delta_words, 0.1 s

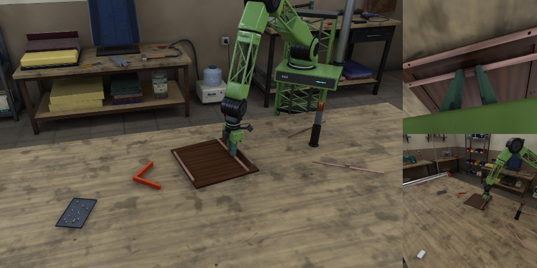R 134 861 1305, 0 100 0, 40 0 -92, 26. Base. Camera 874, 0 50 87, 100 1 0

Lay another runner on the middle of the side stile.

R up 3 open 6 B500500500
